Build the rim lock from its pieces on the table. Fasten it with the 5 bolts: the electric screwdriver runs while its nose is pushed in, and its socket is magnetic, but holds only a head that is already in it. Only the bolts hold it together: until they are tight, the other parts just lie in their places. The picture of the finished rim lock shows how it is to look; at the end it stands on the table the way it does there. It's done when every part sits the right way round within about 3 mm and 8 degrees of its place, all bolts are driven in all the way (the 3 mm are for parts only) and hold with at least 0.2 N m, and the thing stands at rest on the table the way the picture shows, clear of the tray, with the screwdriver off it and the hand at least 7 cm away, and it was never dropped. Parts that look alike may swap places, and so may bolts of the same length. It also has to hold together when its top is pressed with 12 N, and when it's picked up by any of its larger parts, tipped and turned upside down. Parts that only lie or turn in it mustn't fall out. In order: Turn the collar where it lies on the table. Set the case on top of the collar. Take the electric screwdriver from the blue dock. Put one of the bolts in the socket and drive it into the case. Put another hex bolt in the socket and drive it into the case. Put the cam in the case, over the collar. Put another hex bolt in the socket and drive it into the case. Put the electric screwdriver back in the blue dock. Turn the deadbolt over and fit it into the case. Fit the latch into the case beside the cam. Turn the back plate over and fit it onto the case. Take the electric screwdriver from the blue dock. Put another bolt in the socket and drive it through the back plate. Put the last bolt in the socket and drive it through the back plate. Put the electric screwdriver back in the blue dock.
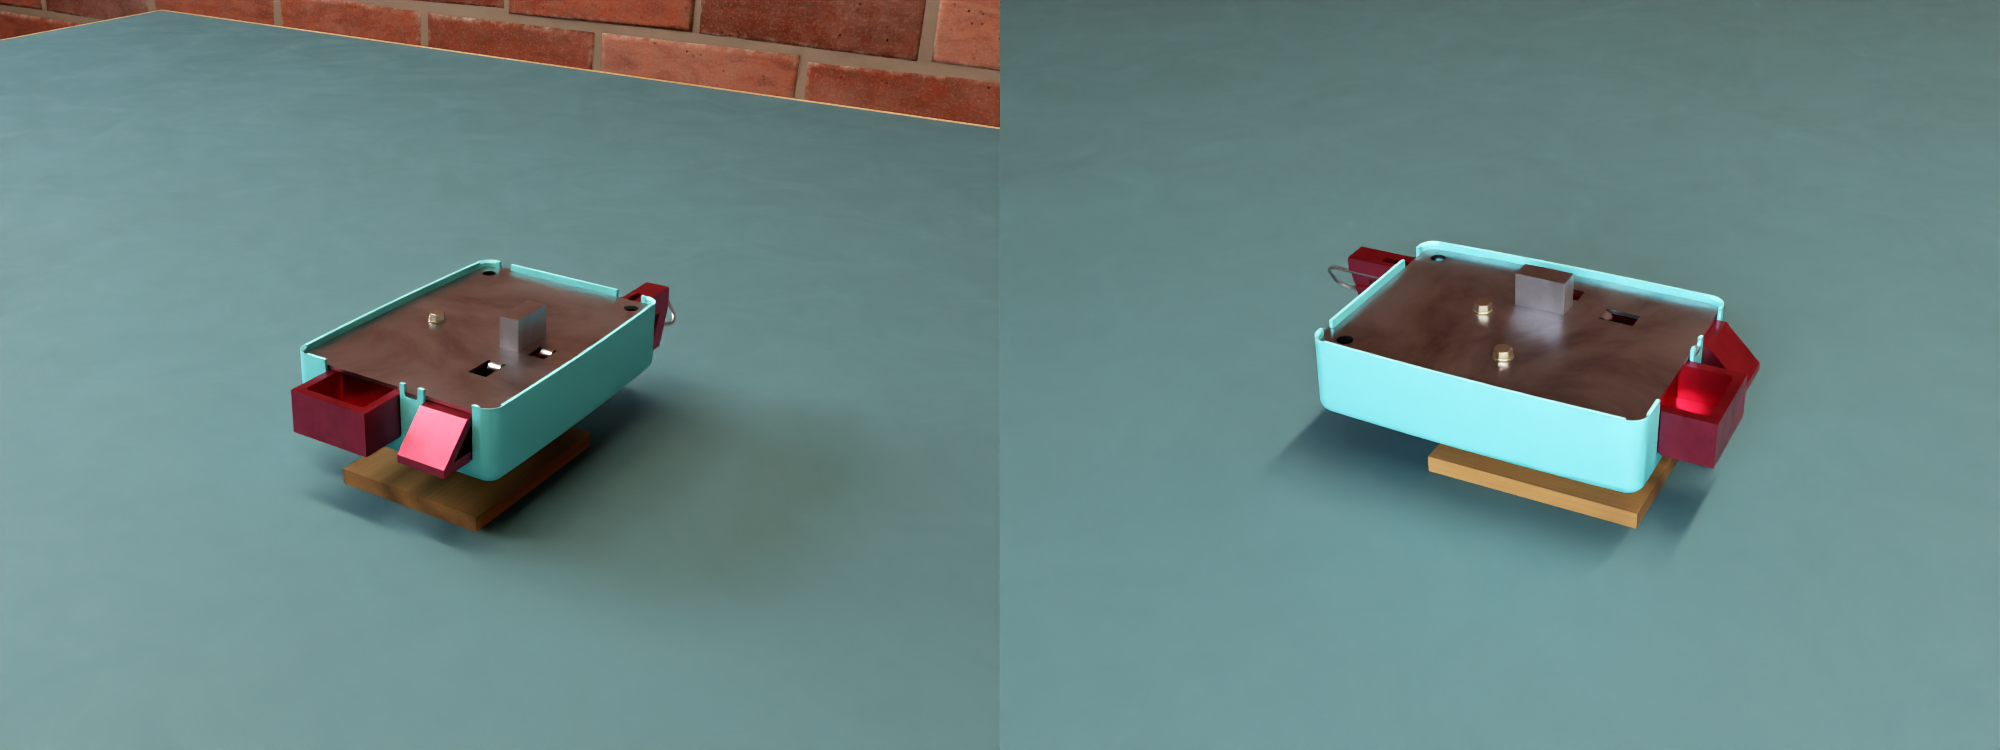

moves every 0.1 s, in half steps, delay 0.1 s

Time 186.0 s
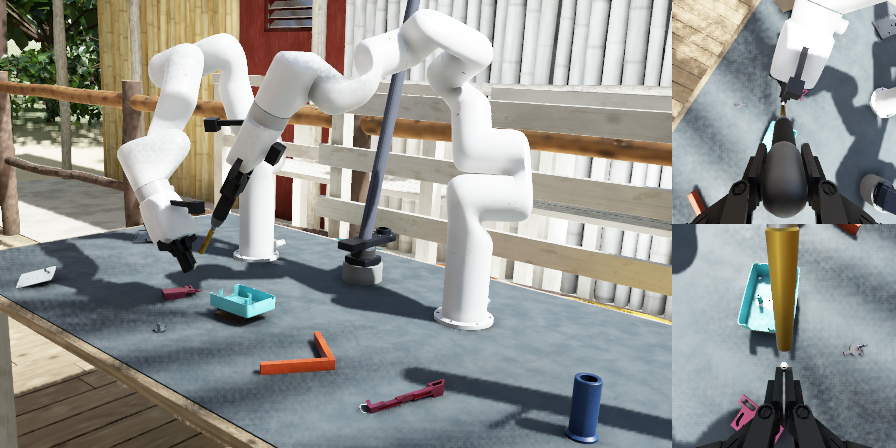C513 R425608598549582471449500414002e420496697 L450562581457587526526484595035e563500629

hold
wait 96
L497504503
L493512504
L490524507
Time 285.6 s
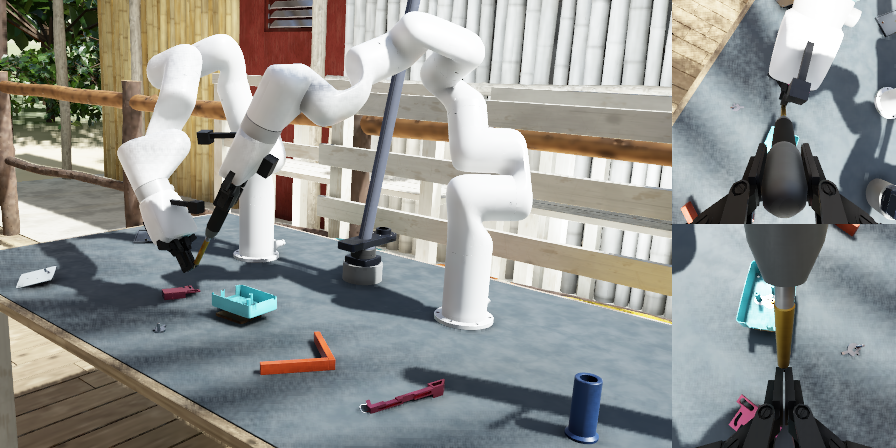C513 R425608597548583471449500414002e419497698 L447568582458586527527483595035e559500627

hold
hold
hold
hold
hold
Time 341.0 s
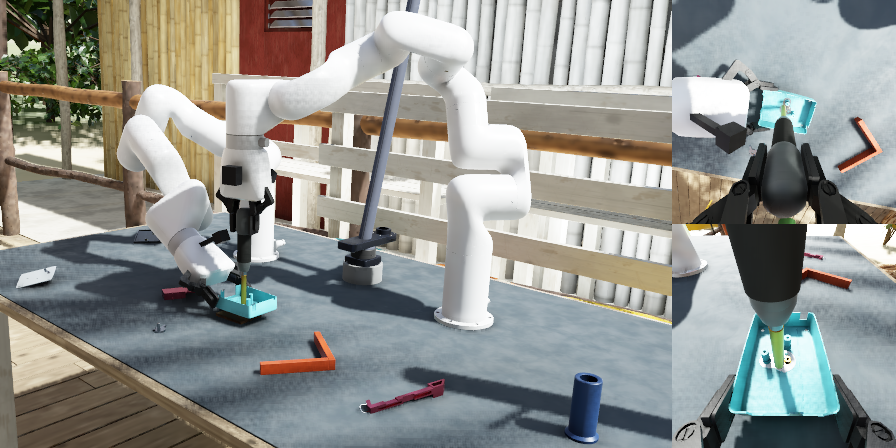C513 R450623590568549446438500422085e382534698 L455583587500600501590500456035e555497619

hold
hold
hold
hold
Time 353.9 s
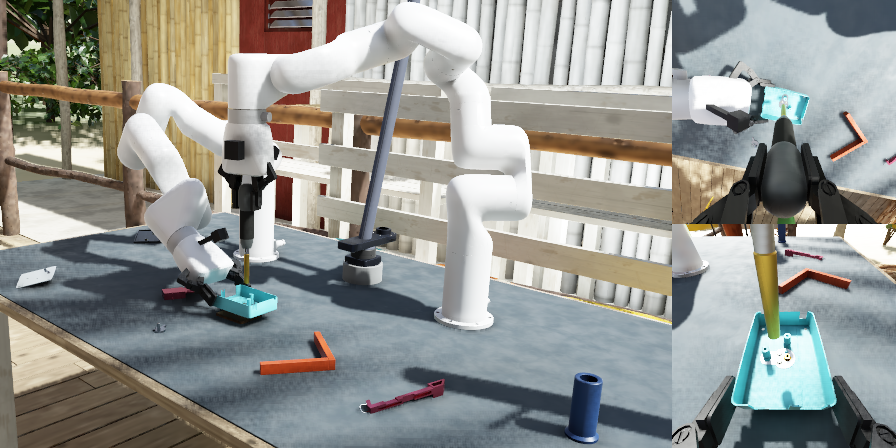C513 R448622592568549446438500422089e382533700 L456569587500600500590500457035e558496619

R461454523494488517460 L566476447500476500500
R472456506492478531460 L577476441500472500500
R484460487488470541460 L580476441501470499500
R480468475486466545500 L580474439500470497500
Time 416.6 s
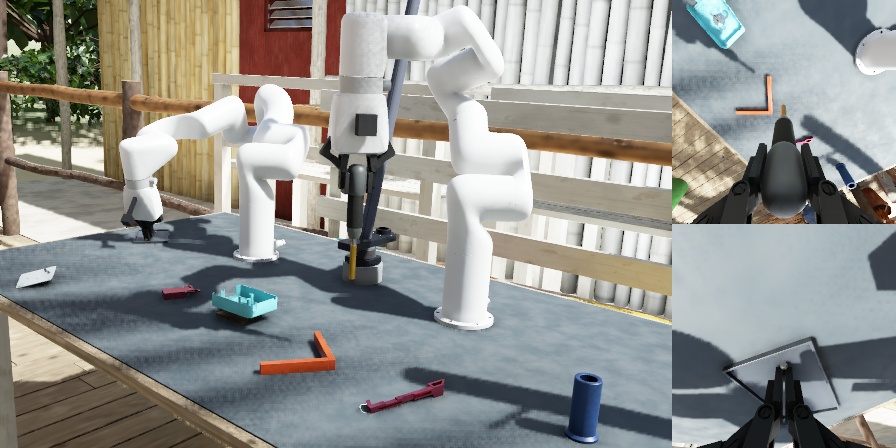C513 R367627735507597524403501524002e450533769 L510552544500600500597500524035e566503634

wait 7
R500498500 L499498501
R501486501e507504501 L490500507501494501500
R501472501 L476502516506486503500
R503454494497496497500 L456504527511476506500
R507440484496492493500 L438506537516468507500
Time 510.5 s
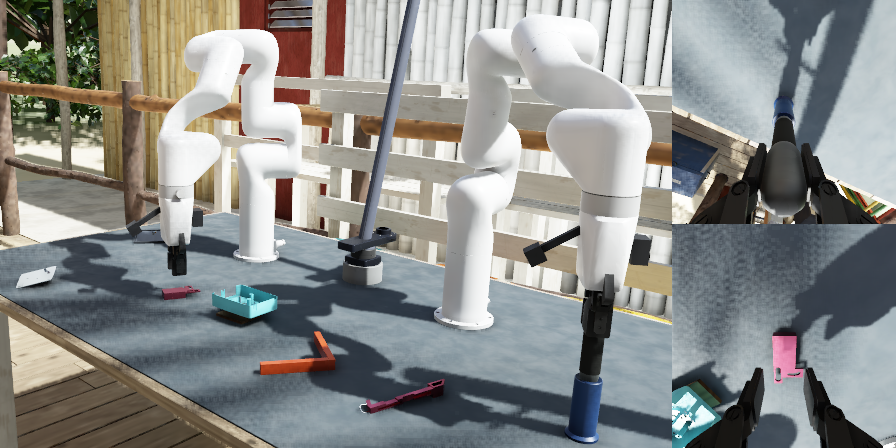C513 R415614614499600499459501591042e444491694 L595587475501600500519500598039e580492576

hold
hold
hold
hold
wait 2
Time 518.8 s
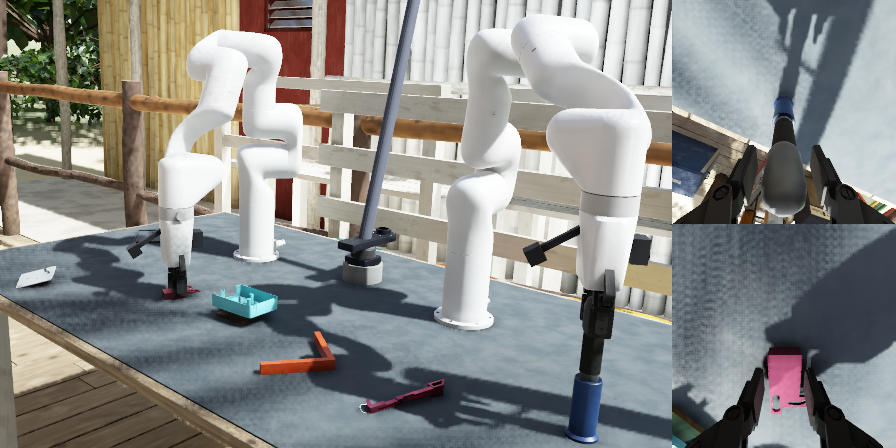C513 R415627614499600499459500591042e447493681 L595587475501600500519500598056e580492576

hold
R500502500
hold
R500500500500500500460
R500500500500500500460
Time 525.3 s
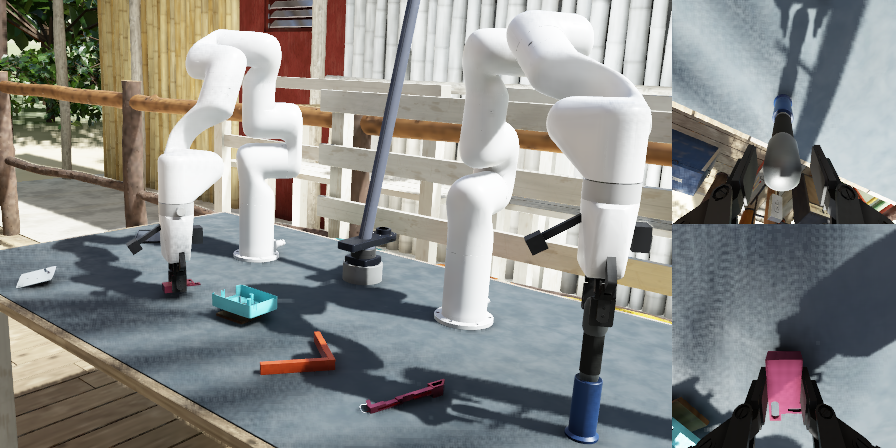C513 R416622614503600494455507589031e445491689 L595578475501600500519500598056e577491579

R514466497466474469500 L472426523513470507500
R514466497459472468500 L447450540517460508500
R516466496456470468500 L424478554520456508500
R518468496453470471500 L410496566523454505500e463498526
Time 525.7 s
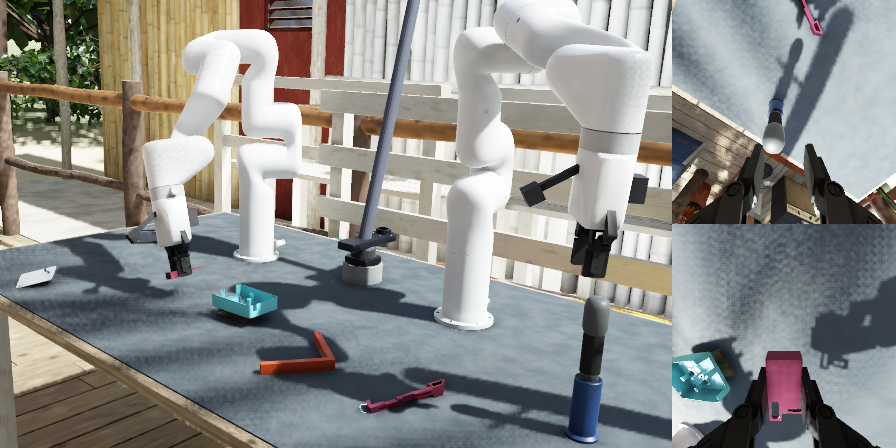C513 R418615613524593474445536576031e442491697 L589565480496600507500493600042e573491581

R518464493452472472500 L413498569523452505500
R520464494449474472500 L411496570523452508500
R520464494445476474500 L410492569523454508500
R523468497445480476500 L414494564523454505500e463504531
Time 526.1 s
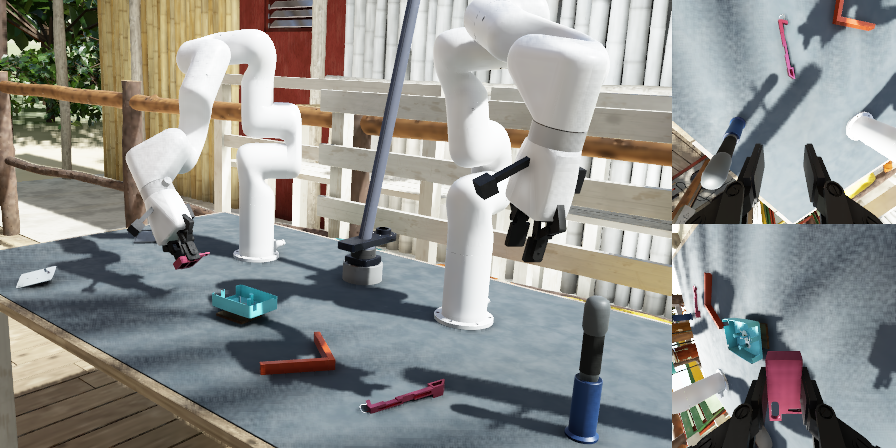C513 R423607612553568449444573539031e440491698 L568564496486597520463476590042e561491590

R521464498443482478500 L411496564523454505500
R521464498443484478500e509518397 L417494564524456504500
R518464498442486479500 L414492564527456504500
R518466498443488481500 L414490564528456503500e468512533
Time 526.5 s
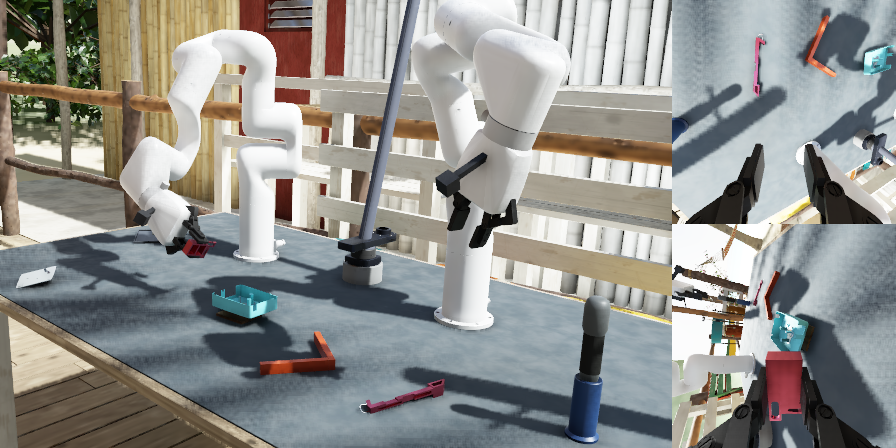C513 R428599612568533435454589497031e441494681 L549562510475592529437461567042e552493598

R516470501449490481500 L416488566530458501500
R513478501460494483500 L416488566530460498500
R509486503474496489500 L417492567531460497500e472516534
R506494503487496493500 L417496567534460497500
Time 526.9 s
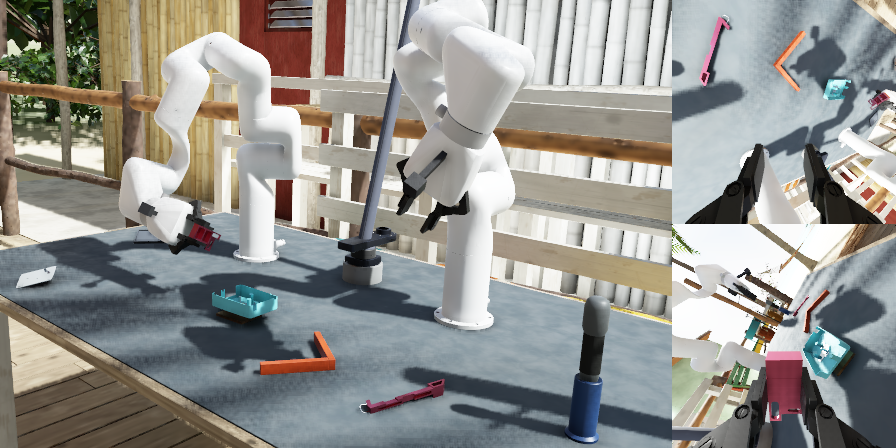C513 R430593611573505432464587467031e437500667 L533560523466586537421452539042e545496604

L416494566537462497500
L413494566535464495500
L413496566535462495500e478524540
L410496569537462494500
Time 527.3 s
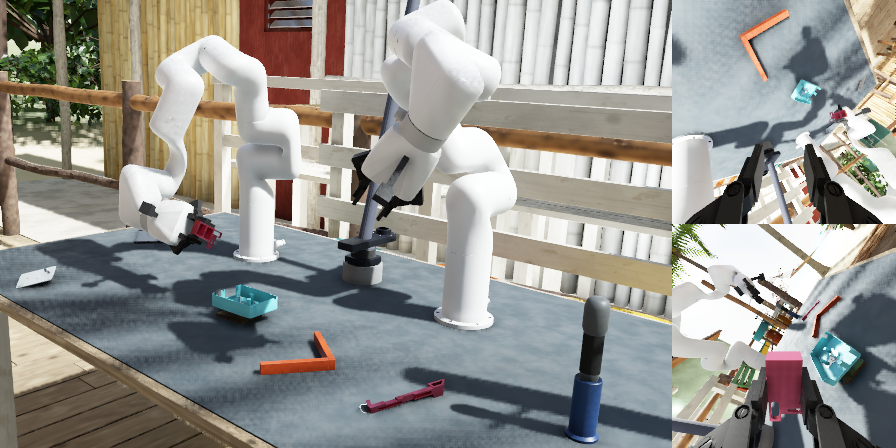C513 R431592611574499433467586461031e435502664 L513559539456576548413451498042e538502614

L417496564537464494500
L416496566537466494500
L414494567538466493500
L414494564540470491500e503520540
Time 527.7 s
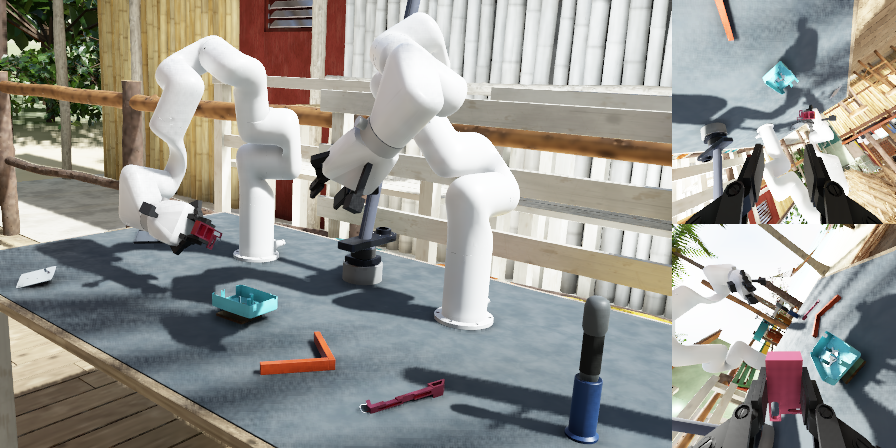C513 R431592612574499433467586462031e435502664 L496558552448567553415460467042e535507621

L414494564541472490500
L416492563542474488500
L414492564544476487500
L417492564544476487500
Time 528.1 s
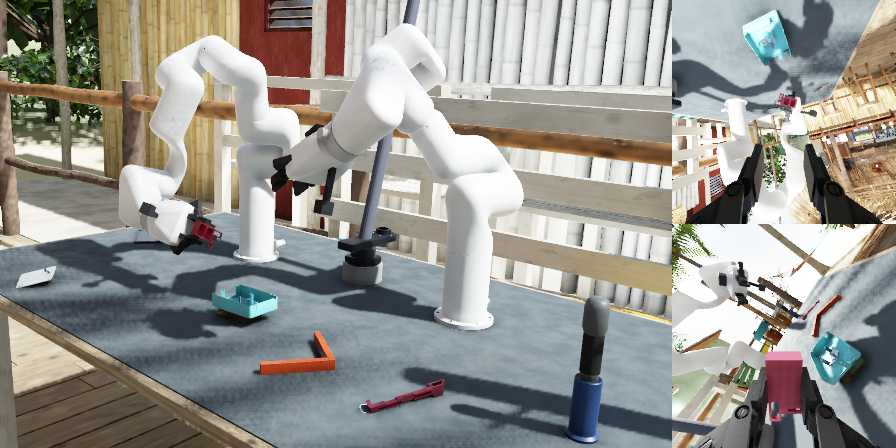C513 R431592612574499433467586462031e435502664 L477556567442555560422481441042e536511629

L414490567545476488500
L416490563545476488500
L413492566547476487500
L416502563548476485500
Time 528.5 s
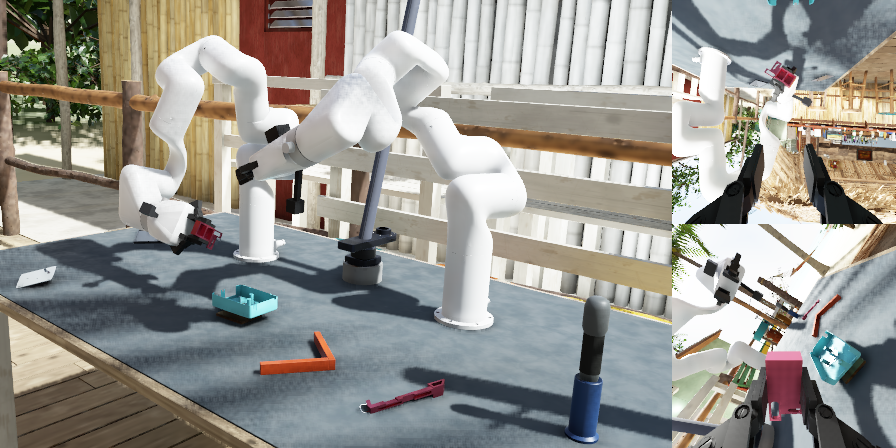C513 R431592612574499433467586462031e435502664 L459554581436541566432511427042e539513634

L423516559551478483500
L438540546554480483500e506488489
L452564534558480481500
L472588517555484481500e471486455
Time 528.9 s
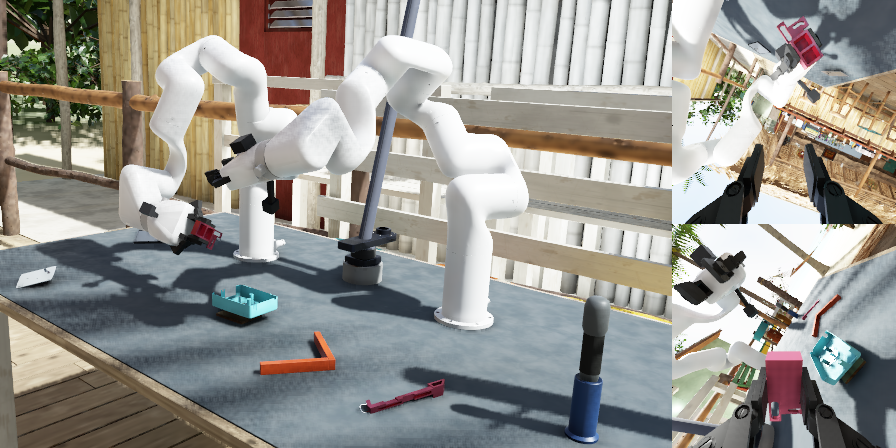C513 R431592612574499433467586462031e435502664 L442557593431524568447547429042e542511634

L489596509551488483500e454496449
L499596504547490484500
L501592499542492486500e437524458
L500568497532494490500
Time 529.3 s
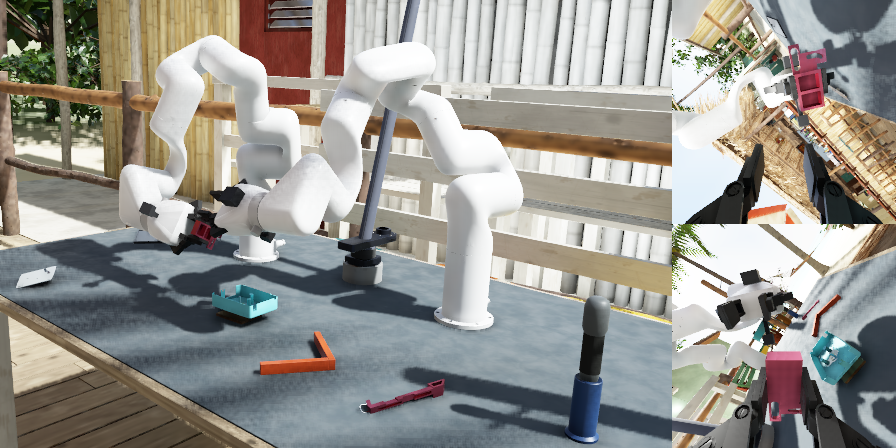C513 R431592612574499433467586462031e435502664 L438576596427508568461577450042e533510624

L500548497521496493500
L500522497511498497500
hold
L500500500
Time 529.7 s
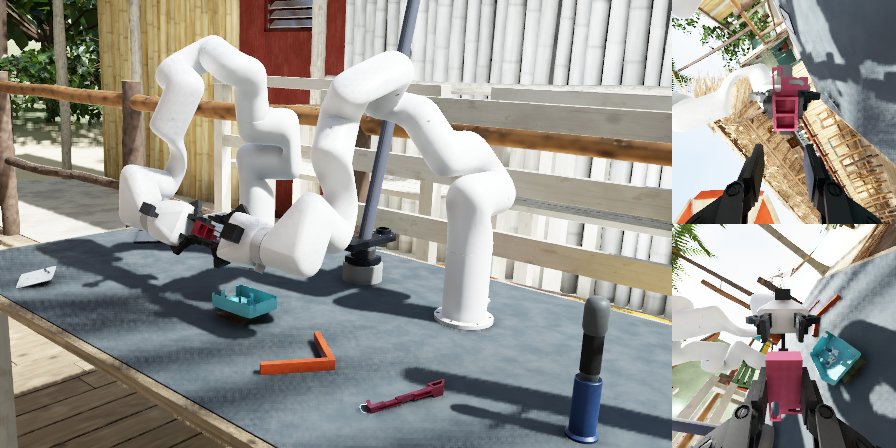C513 R431592612574499433467586462031e435502664 L438587595425499567467587464042e524514619

hold
hold
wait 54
L494500506
L487502513
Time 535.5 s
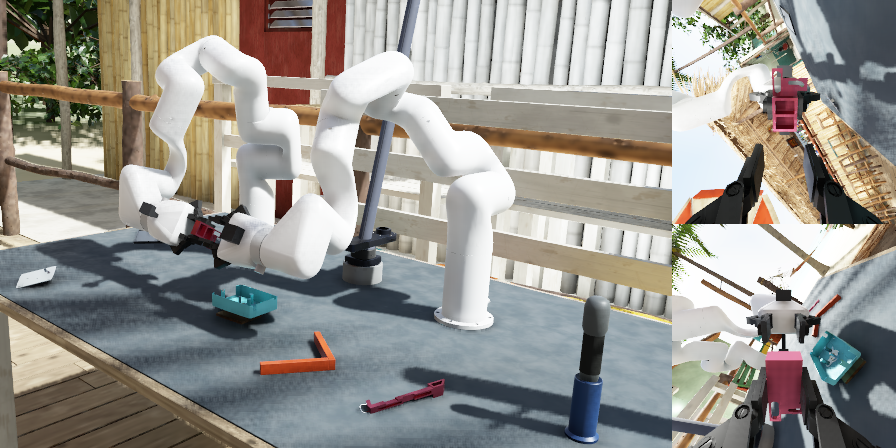C513 R431592612574499433467586462031e435502664 L438587595425500567467587463042e525514619

L478502523e502504513
L469502531501498501500
L468500536
L475500526e504502513
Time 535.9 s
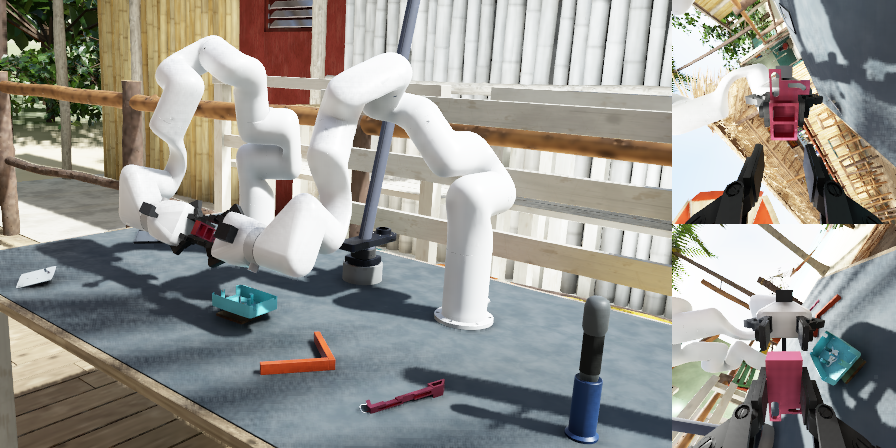C513 R431592612574499433467586462031e435502664 L433587600425499566467587464042e525515620

L480500514
L485502516
L492500506
L499500504
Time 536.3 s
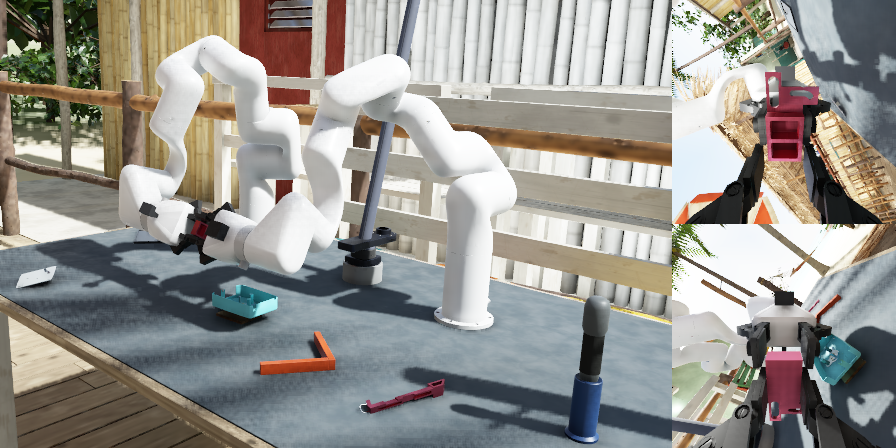C513 R431592612574499433467586462031e435502664 L429587604425499566467587464042e525516622

hold
hold
L500500500500500500460
L500500500500500500460
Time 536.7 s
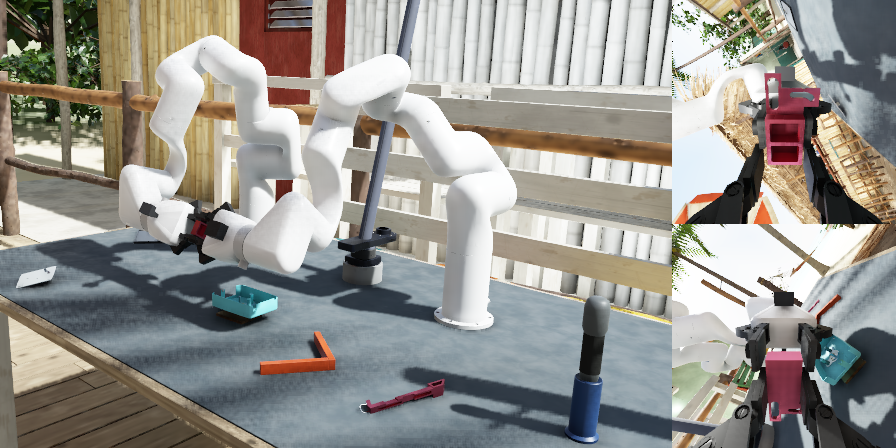C513 R431592612574499433467586462031e435502664 L429587605425499566467587464042e525516622

L500500500500500500460
L500500500500500500464
R500500500
hold
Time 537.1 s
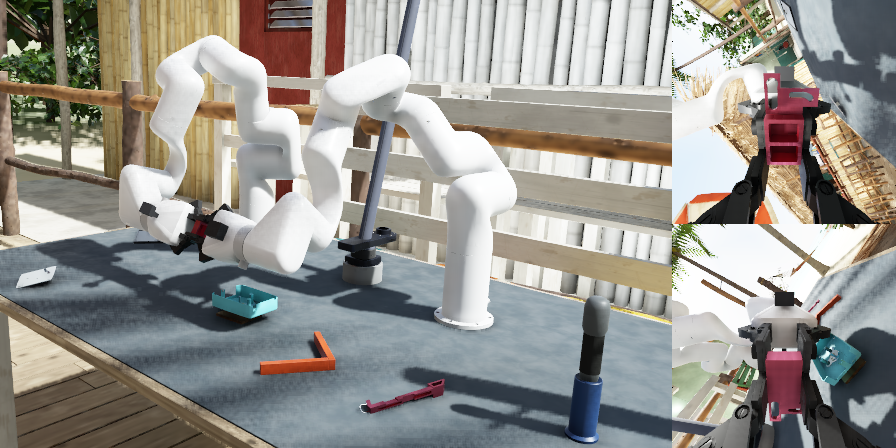C513 R431592612574499433467586462031e435502664 L428587605425499566467587464032e525516622

hold
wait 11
R500500500500500500514
R500500500500500500509
hold
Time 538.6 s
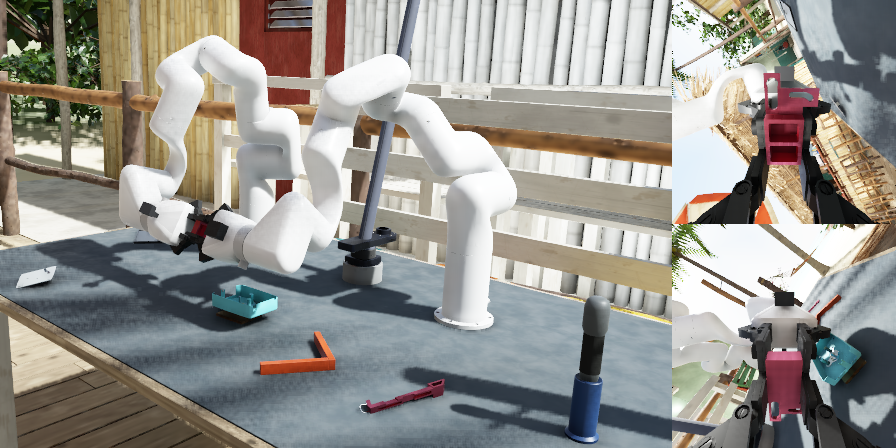C513 R431592612574499433467586461031e435502664 L428587605425499566467587464031e525515622

hold
hold
hold
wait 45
R492500506
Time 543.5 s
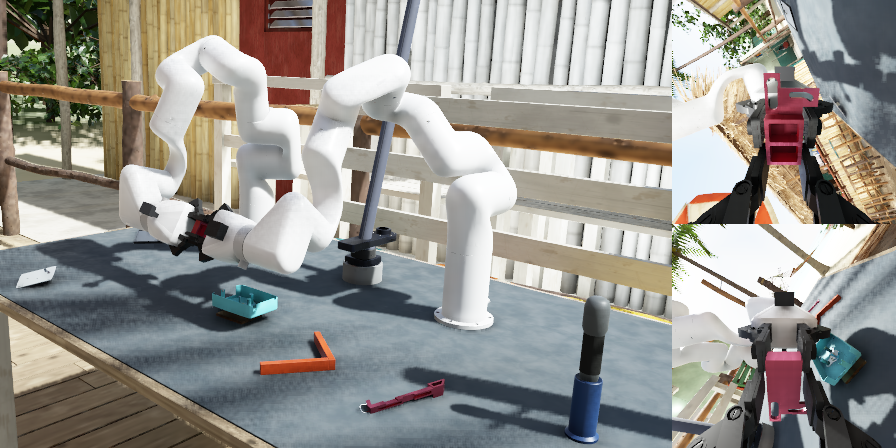C513 R431592612574499433467586461040e435502664 L428587605425499566467587464031e525516622

R480500517
R466500531501500501500
R459498539504500507500e489502503 L501500499
R464496534511498520500 L510500493499500499500
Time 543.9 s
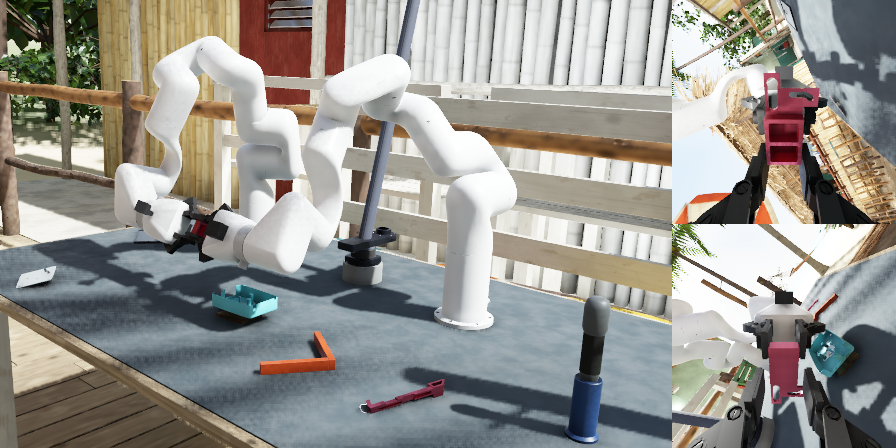C513 R425592618574502433465586463040e433503664 L429587605425499566467587464031e525516622

R480496523519494532500 L517502486494500497500
R486496517524494541500 L515506487482504496500e511496514
R489498517527494544500 L510514496469508492500
R486498517529494548500e487478756 L509518503457508486500e529500539
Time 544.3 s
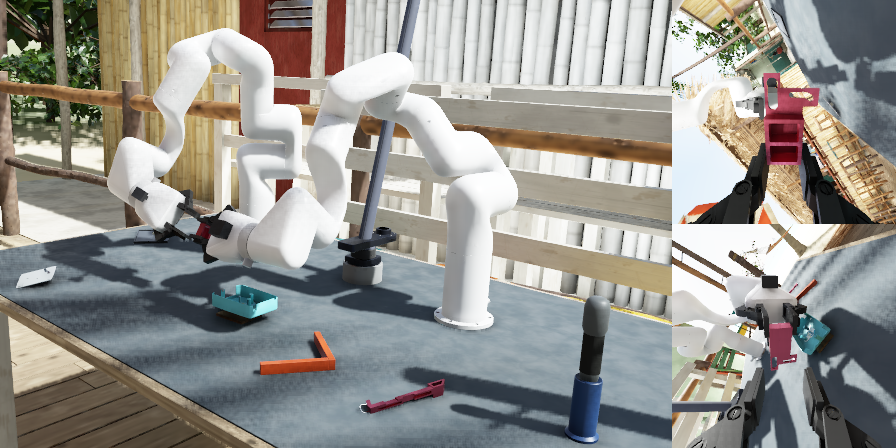C513 R421592622573528438447580473040e439494679 L432589603426507567468584456031e527515623

R483498517530494552500 L510522501449508483500
R479490513529494556500 L511526503445512482500e536512555
R479490516530494555500 L510526499445514482500
R482490519534490553500 L510524499443516481500e527530555
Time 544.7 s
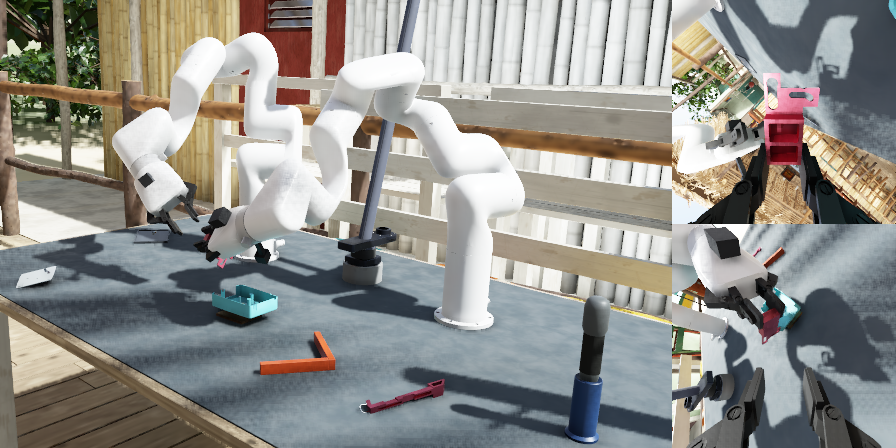C513 R418591626558564450421560485040e439493722 L434594603435541564472565430031e533516632

R482490519537488553500 L513524496445518479500
R483492520536488552500 L513524498446522478500e515542548
R485494521536488549500 L513526498447524476500
R485492521536488546500 L513526501449528475500
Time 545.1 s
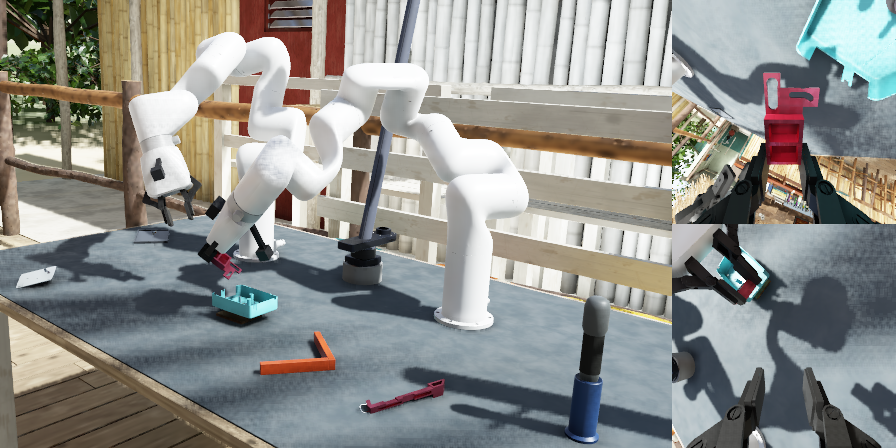C513 R413589631527594477404525489040e450495729 L437601603455576546466533412031e538525646

R486494520534488542500 L514526497452528472500
R489494514527490535500 L514524497453528471500e500516511
R494498511520494522500 L516524498455530472500e501500501
R496498507513496513500 L513522498457530472500e497498497
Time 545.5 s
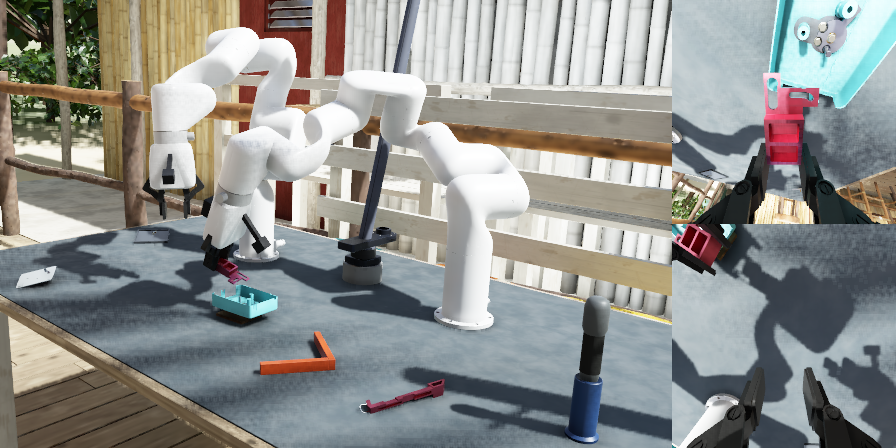C513 R410587634503600496401502485040e454494726 L440606602480595522451510413031e538529648

L510520499463528472500e490502496
L507514499470522476500
L507510499481516482500
L504508501491508489500
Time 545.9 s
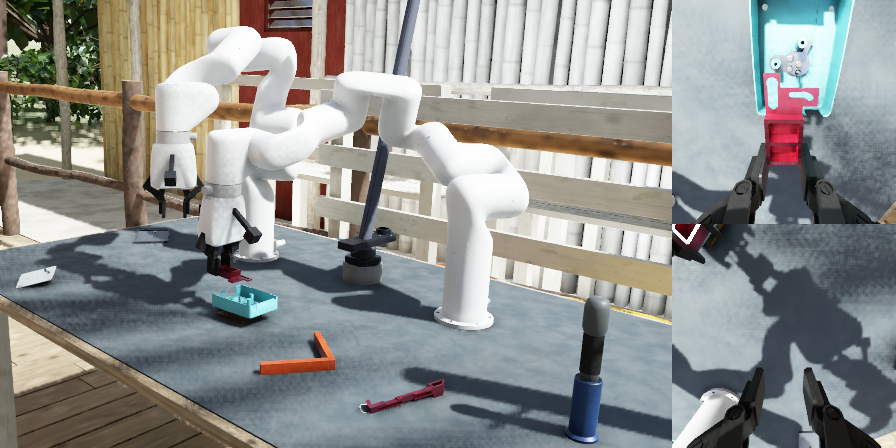C513 R410587634501600499401501485040e454494726 L442609602499600502438501422031e536531648

hold
hold
L501500499500500500500
hold
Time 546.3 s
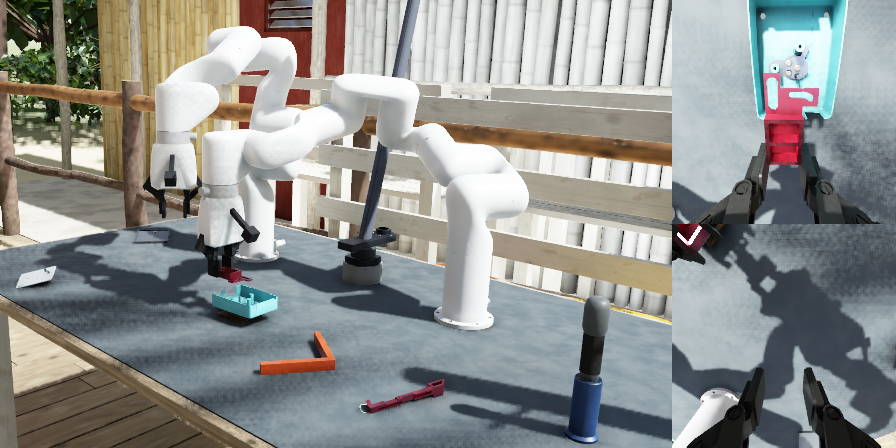C513 R410587634501600499401501485040e454494726 L442610602501600501437501422031e535532648

hold
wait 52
L503502497
L510508490499498501500e507492499
L513518490
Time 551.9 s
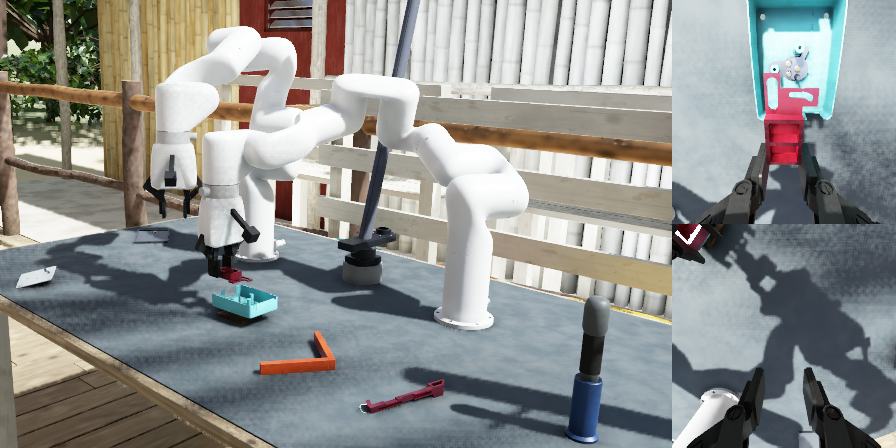C513 R410587634501600499401501484040e454494726 L443610601501600501437501422031e536532648

L508524494499498501500e503490497
L503520500
hold
hold
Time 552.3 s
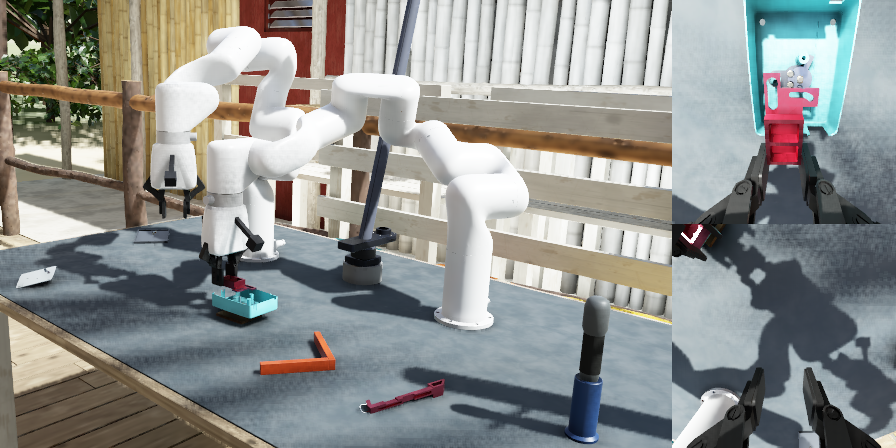C513 R410587634501600499401501484040e454494726 L444614600500600500438500422031e536530648

hold
L500500500
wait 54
L501502501501500499500
hold
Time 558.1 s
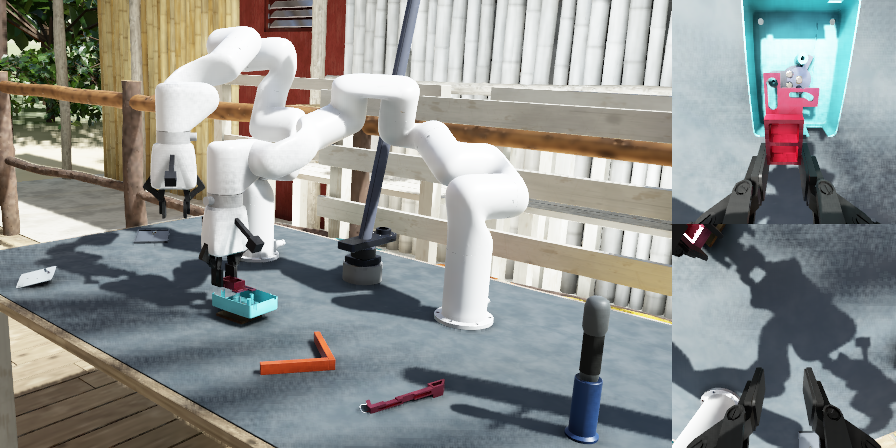C513 R410587634501600499401501484040e454494726 L444615600500600500438500422031e536530648

L500502500
L500502500
L500504497
hold
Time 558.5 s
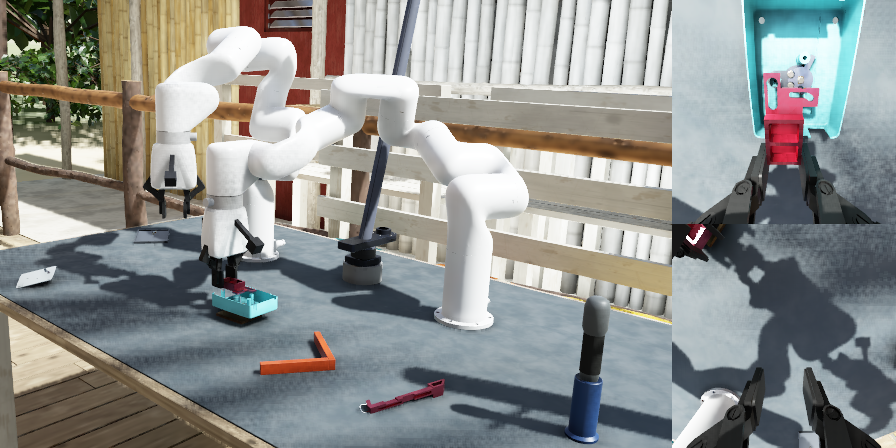C513 R410587634501600499401501484040e454494726 L444615600500600501438501422031e536530647

L500502497
hold
hold
L501500501
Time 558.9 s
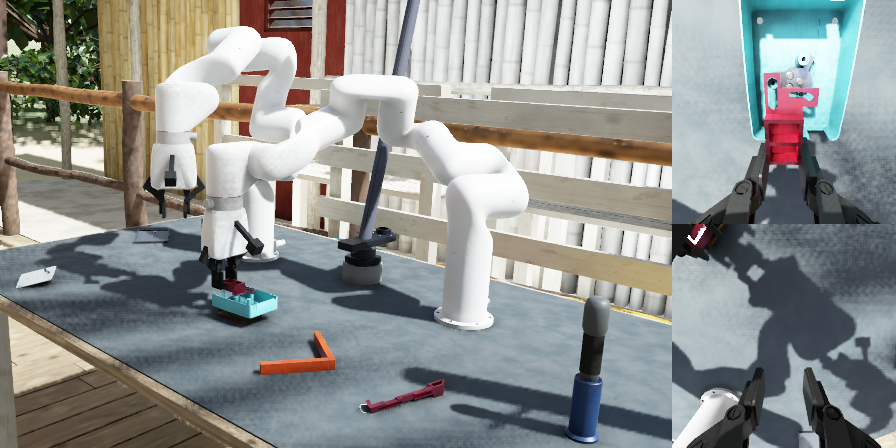C513 R410587634501600499401501484040e454494726 L444616600500600501438501421031e536530647

hold
hold
hold
hold
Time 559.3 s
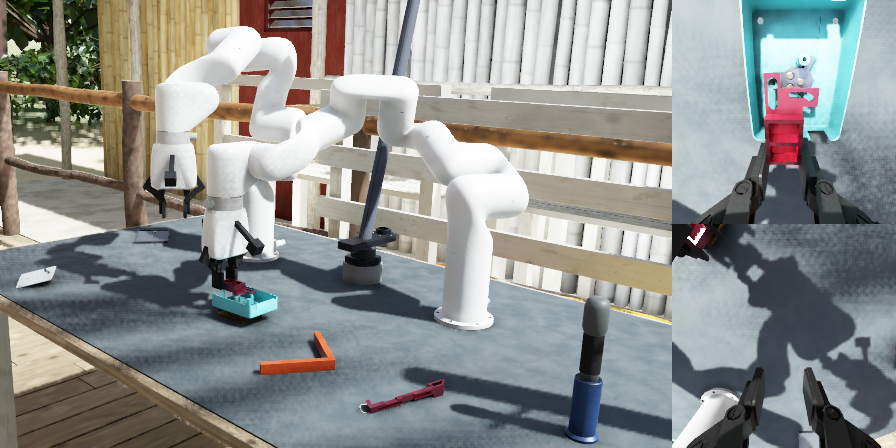C513 R410587634501600499401501484040e454494726 L445616600500600501438501422031e536530648

hold
hold
L500500500
L500502500
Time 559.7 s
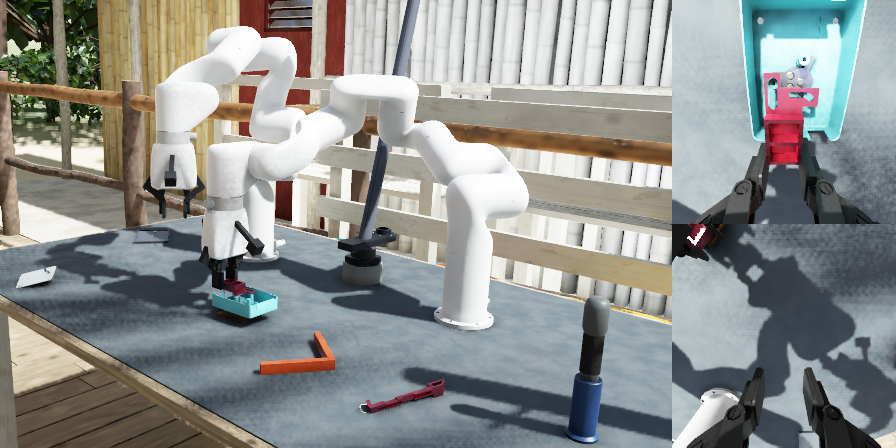C513 R410587634501600499401501484040e454494726 L445616600500600501438501422031e536530648

L500506500
L500506500
L500506500
hold
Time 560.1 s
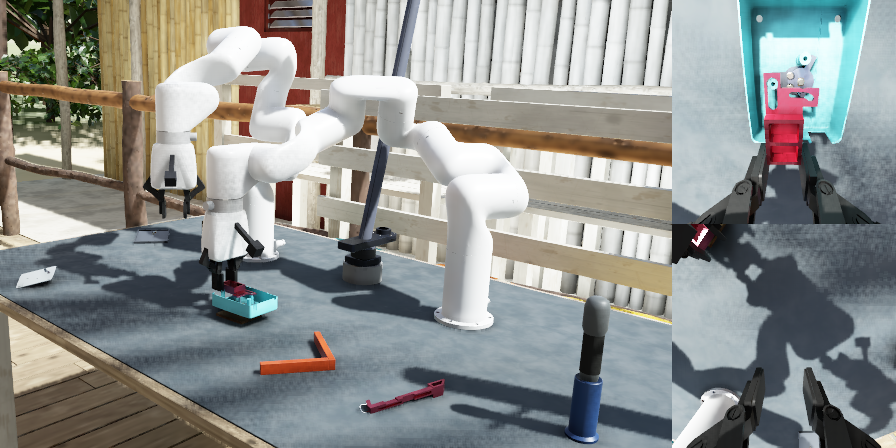C513 R410587634501600499401501484040e454494726 L444617600500600501438501421031e536531648

L501504499
L503502500
L501502501
L500502503
